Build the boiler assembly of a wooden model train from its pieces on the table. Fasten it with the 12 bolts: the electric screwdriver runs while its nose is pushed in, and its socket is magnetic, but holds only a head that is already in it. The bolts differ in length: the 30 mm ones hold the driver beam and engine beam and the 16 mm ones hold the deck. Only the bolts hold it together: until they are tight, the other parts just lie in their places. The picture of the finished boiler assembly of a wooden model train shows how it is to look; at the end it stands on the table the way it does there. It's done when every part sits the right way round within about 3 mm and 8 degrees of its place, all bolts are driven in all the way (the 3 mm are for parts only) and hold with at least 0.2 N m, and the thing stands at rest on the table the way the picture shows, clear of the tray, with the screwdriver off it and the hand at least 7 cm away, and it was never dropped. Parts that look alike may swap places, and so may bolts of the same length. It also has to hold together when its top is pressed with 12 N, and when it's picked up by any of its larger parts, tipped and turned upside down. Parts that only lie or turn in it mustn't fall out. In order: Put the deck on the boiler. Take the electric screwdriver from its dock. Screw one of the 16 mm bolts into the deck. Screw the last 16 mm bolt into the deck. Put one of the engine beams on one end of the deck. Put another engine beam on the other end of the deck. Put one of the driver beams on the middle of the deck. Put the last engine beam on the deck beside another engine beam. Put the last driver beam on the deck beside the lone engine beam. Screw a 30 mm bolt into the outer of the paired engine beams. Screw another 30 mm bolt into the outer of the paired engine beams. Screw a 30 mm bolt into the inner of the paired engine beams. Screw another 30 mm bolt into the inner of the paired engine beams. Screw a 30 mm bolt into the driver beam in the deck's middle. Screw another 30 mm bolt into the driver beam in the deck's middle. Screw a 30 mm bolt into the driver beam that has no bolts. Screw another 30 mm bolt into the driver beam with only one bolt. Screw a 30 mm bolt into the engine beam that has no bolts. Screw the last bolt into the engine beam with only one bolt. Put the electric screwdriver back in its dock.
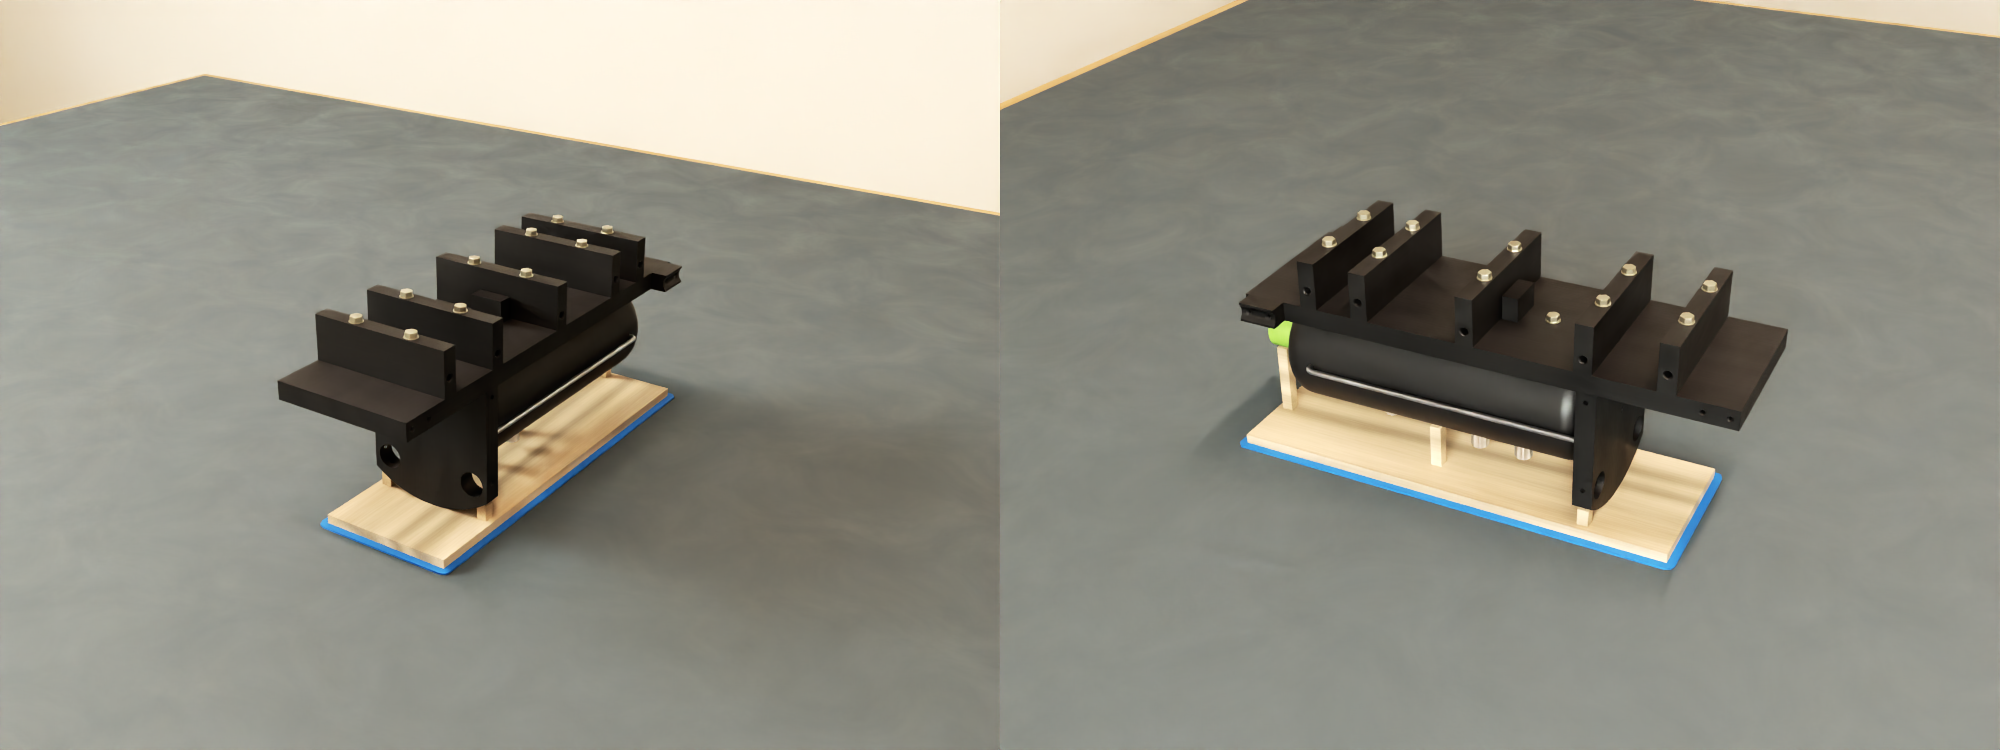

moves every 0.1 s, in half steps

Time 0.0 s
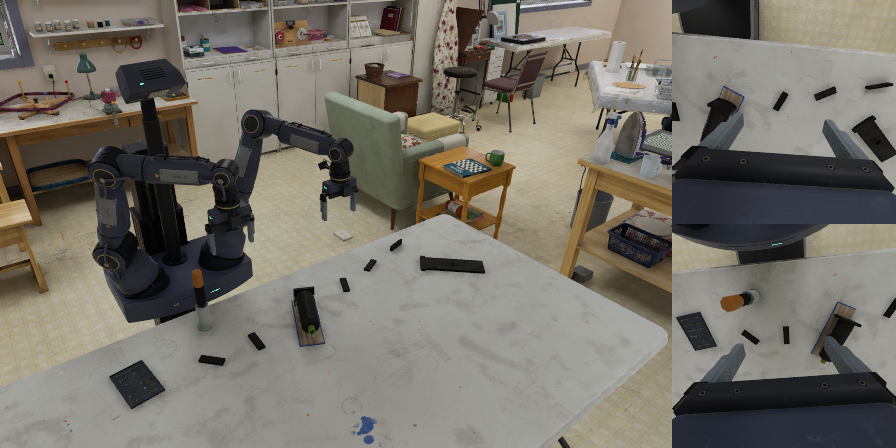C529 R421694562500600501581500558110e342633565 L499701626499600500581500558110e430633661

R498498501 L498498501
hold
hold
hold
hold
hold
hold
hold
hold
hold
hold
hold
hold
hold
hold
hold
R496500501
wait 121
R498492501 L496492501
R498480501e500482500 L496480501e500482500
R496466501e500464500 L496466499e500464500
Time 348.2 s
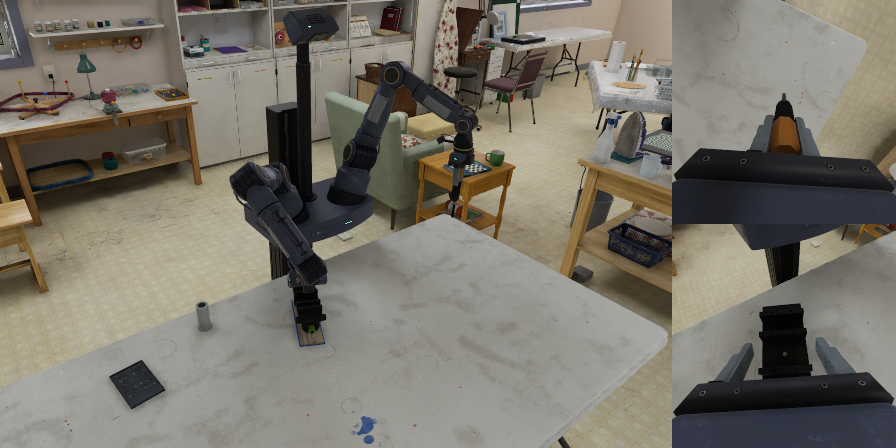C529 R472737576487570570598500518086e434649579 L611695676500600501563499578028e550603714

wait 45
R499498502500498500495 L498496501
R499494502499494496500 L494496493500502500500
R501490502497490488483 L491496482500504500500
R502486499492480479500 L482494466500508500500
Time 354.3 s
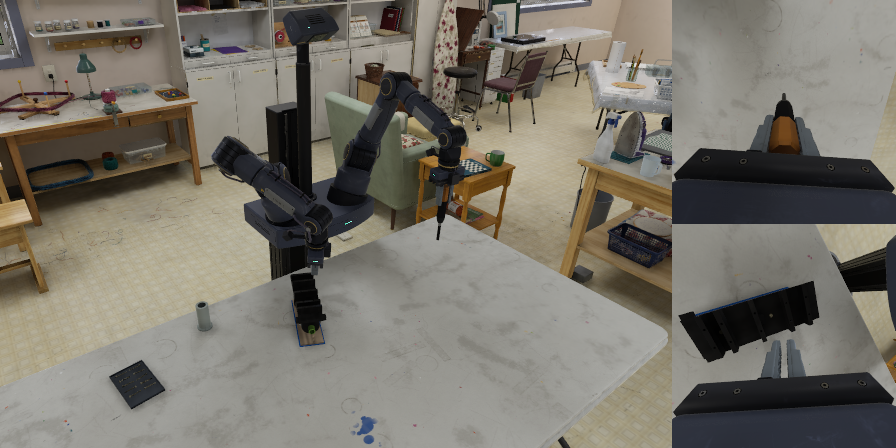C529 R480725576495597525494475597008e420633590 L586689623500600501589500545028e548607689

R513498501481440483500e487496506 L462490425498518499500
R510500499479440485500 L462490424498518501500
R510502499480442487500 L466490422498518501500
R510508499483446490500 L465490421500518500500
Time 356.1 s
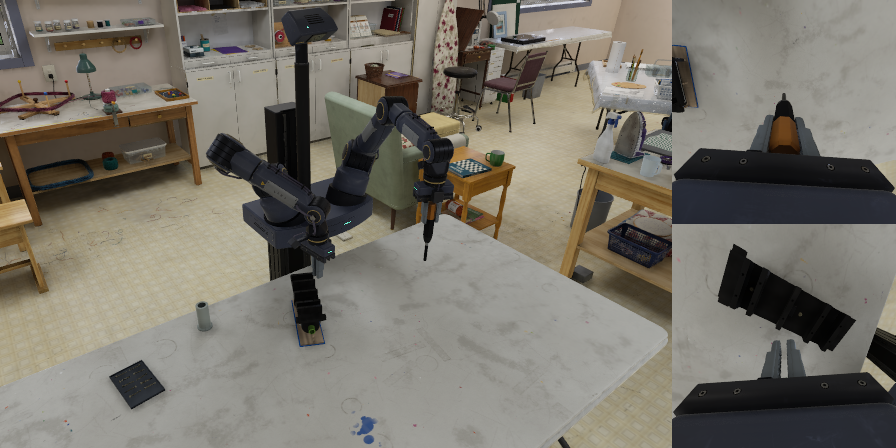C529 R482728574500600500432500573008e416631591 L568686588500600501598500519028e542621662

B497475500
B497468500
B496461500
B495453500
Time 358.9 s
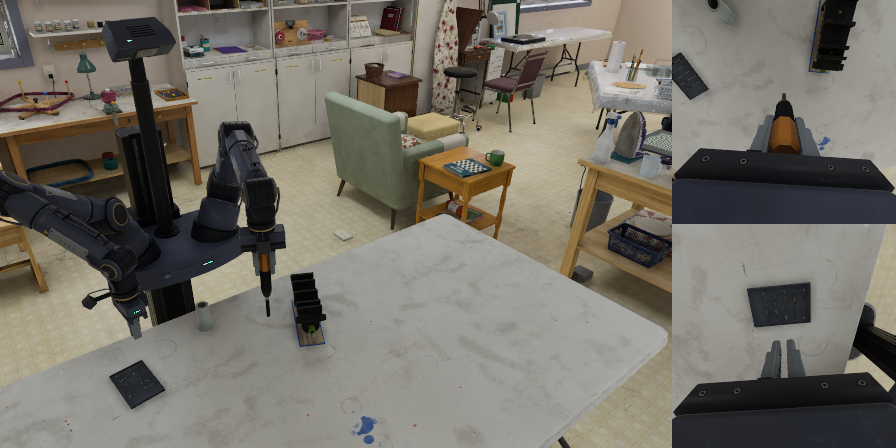C529 R363728505500600501433500574008e297631522 L450686518500600501598500518028e424621592

hold
hold
hold
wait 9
R501506502
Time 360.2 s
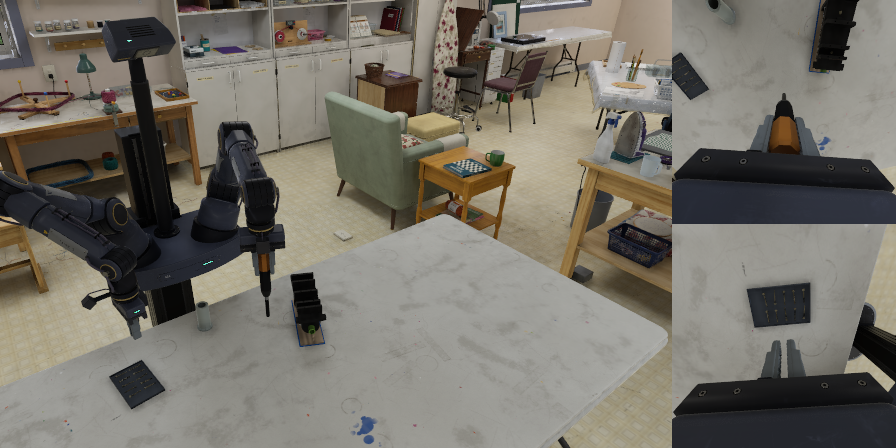C529 R363728505500600501433500574008e297631522 L450686518500600501598499518028e424621592

R503518503
R505534505
R507548504
R507560504
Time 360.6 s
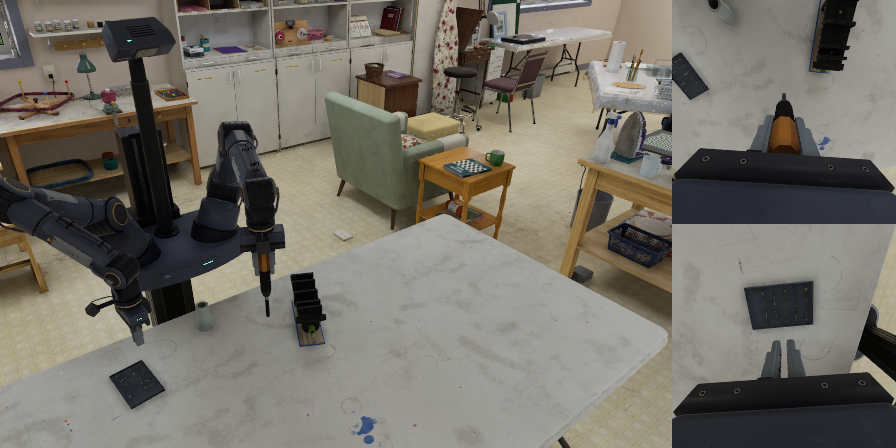C529 R364736505500600501433499574008e299635519 L450686518500600501598499518028e424621592

R507566504
R506562507
R506554507e515540473
R505540505498498501500
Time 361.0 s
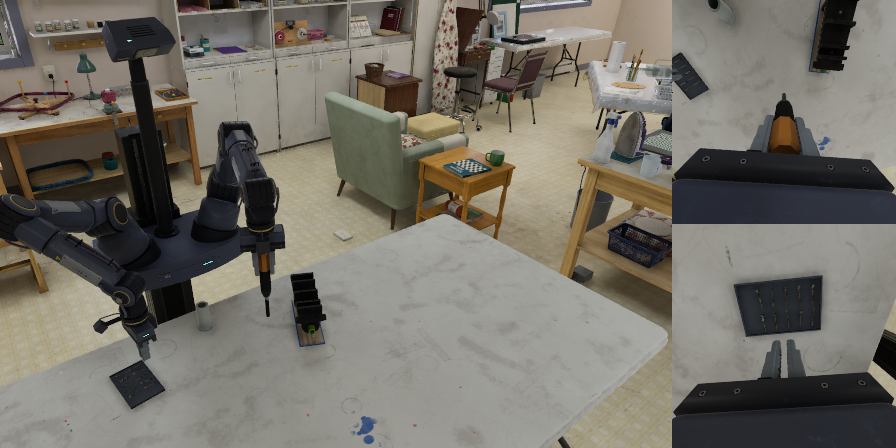C529 R366750506500600501433499574008e304644512 L450686518500600501598499518028e424620592

R503526503
R503510503
R501502504499500498500
hold
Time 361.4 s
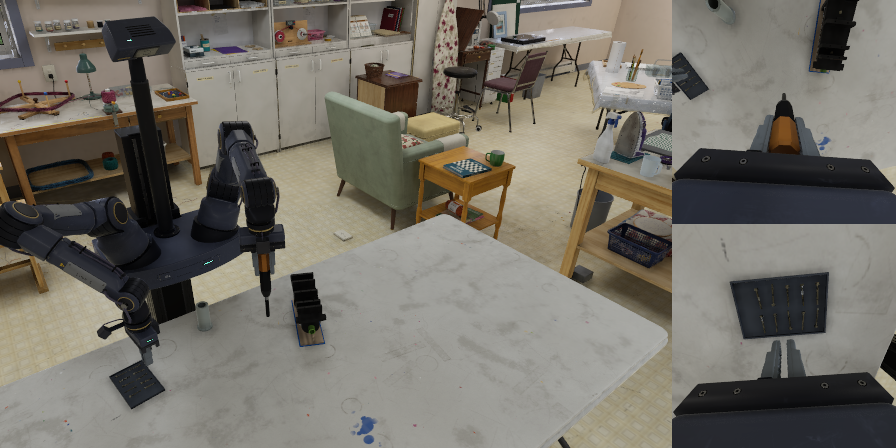C529 R366753506500600500432500573008e305646511 L450686518500600501598500518028e424620592

hold
hold
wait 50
R501496502500504500500
R501494502500510500500
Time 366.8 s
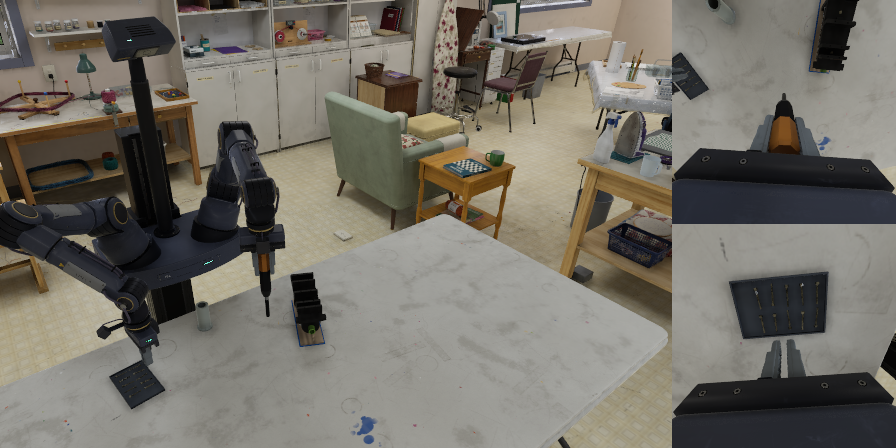C529 R366753506500600500433500574008e305646511 L450686518500600501598499518028e424620592

R499490502500522500500
R497488503500536500500
R495486504500548500500
R491488505500558500500e500486508
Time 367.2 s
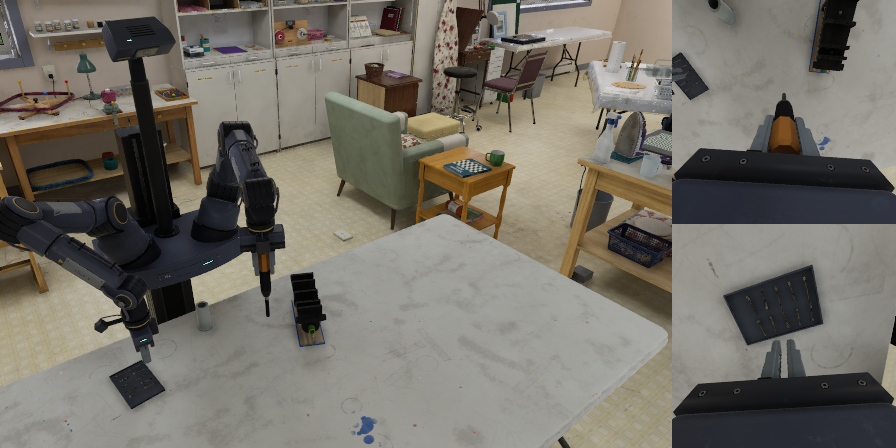C529 R365751506500600500454500589008e305643512 L450686518500600501598499518028e424620592

R488490503500566500500
R487492504500568500500
R489494505500566500500
R487496506500568500500e502488508
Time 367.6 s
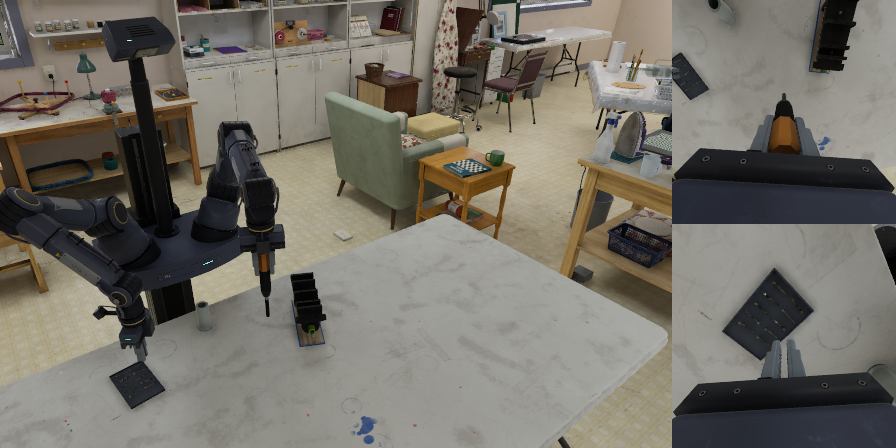C529 R363750506500600500503500600008e305638515 L450686518500600501598499518028e424620592

R488498508500570500500
R485500506500568500500
R485500506501568502500
R487502506500570500500e504492505
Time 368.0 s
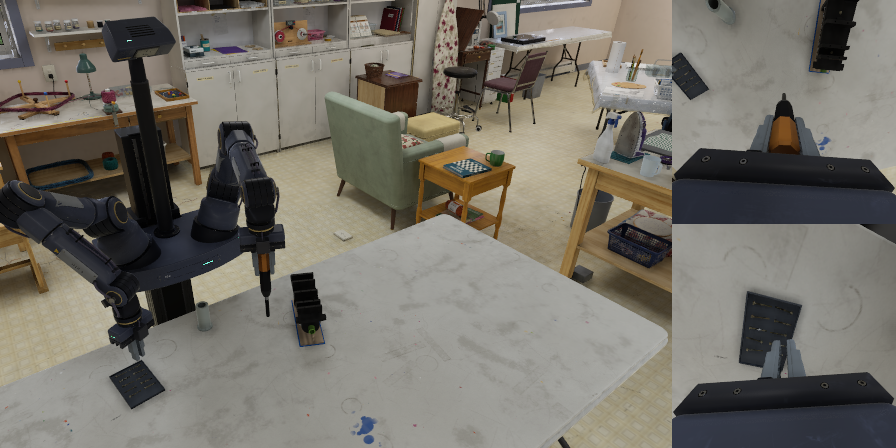C529 R360750507500600500553500585008e306635517 L450686518500600501598499518028e424620592

R487504506500570500500
R485506506500570500500
R485506506500572500500
R487506506500570500500
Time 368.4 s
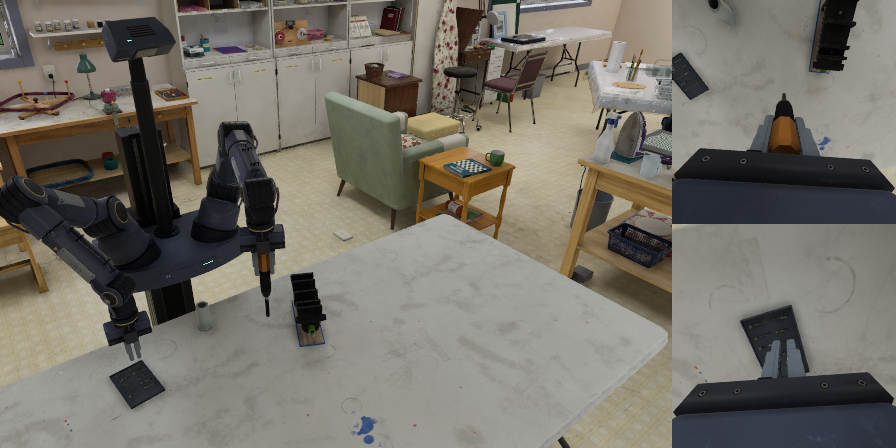C529 R357751508500600501589500545008e307633518 L450686518500600501598499518028e424621592

R485508506500570500500e507496502
R485510506500568500500
R485510504500570500500
R487510504500568500500
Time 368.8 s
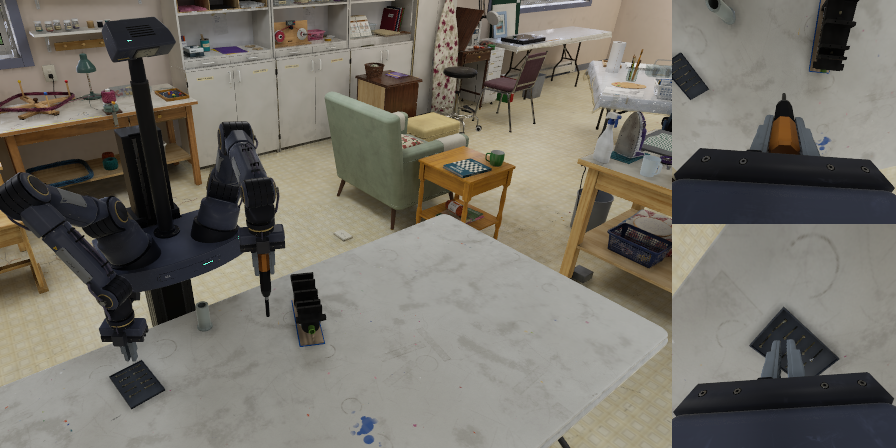C529 R354754509500600501600500493008e309631519 L450686518500600501598499518028e424621592

R489512505500568500500e512500499
R491516505500566500500
R491518505500562500500
R493516504498556501500
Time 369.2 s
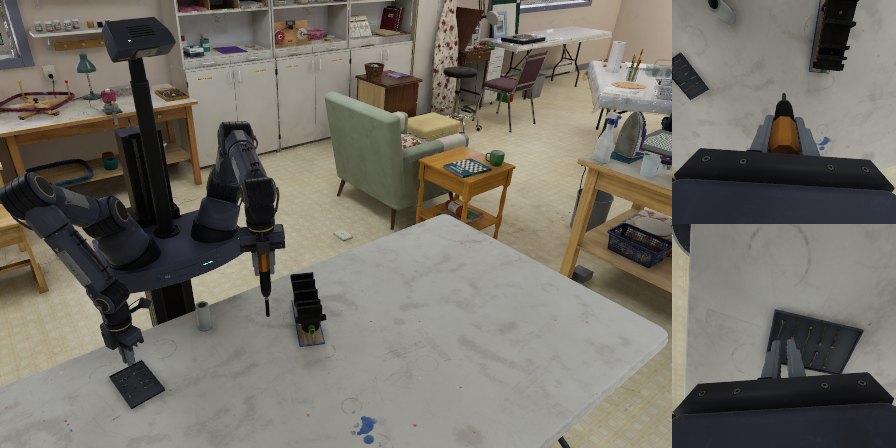C529 R351757509500600501584500446008e313631519 L450686518500600501598499518028e424621592

R495512505498546501500
R497508505500530500500
R499504502500516500500
hold
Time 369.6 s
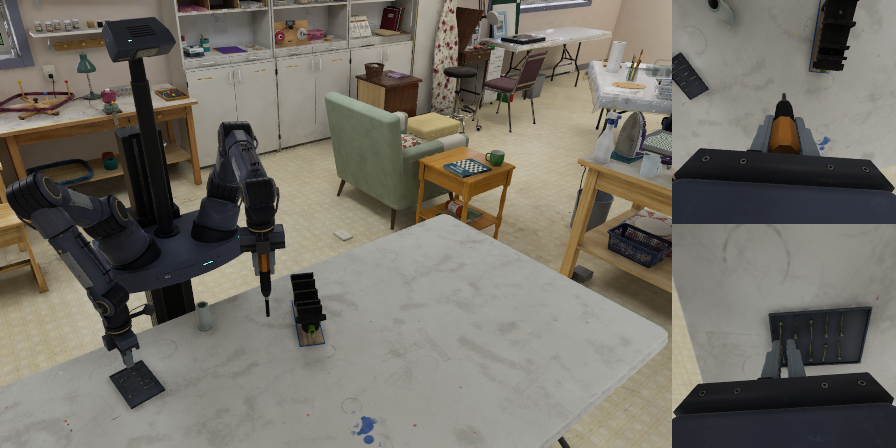C529 R351760509500600501568500427008e316631519 L450686518500600501598499518028e424621592

R501500502500502500500
hold
hold
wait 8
R499500504501500502500
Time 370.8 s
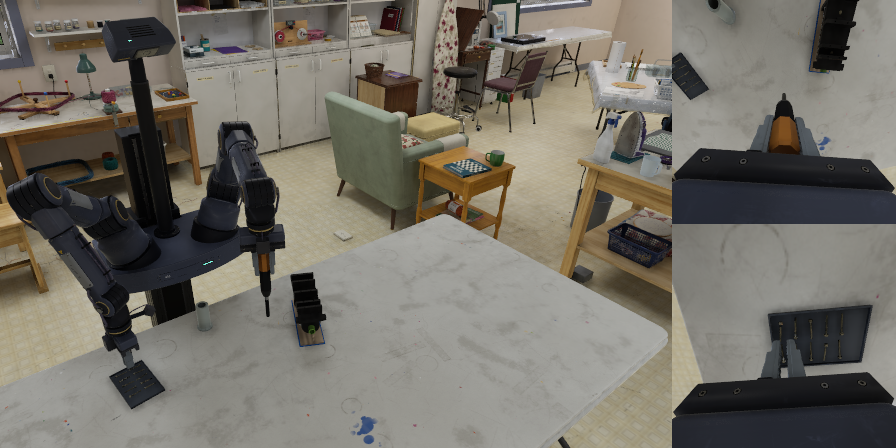C529 R351760509500600501568501426008e317631519 L450686518500600501598500518028e424621592

R498508507506500507500
R498516509511500509500e500530477
R500520508512500511500
R498518507509500508500
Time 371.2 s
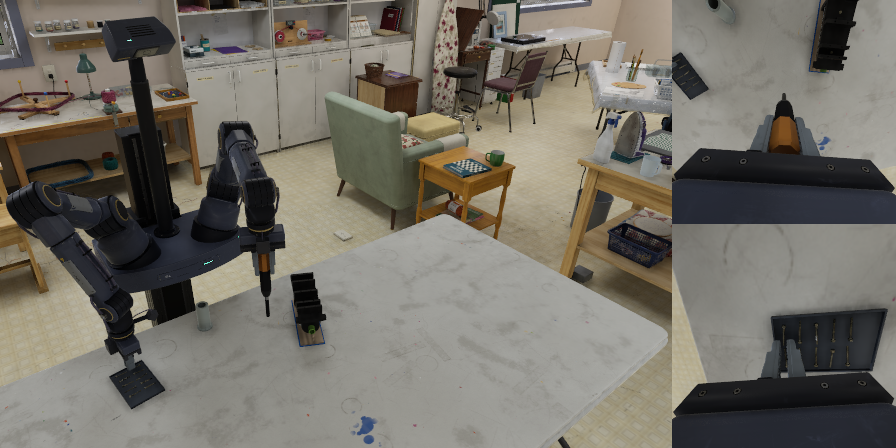C529 R350763511494600507567510427008e317636515 L450686518500600501598499518028e424620592

R499514504505500505500
R499508502
R501504502
R500502500
